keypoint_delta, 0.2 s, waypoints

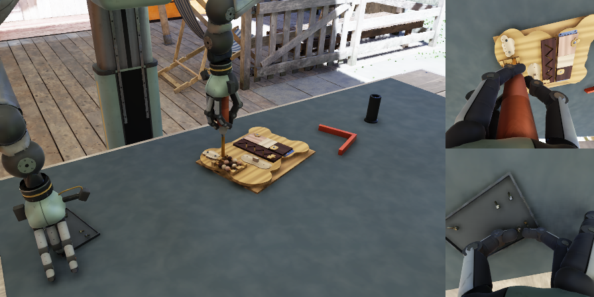R -366 640 678, 12 99 1, 38 -4 -92, 7, tips 0 -13 129, 23 102 129, 0 12 131, -23 102 129. L 6 497 1026, 7 100 2, 85 -7 53, 27, tips 0 15 144, 23 0 146, 0 -29 147, -23 -1 145. Base. Camera 644, 0 50 87, 100 0 0

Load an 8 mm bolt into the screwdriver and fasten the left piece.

R501508501498500504501500495t500500500i500499500m500500499r500499500 L501504501487500492512498508t500483492m500527491r500500500 B500500500
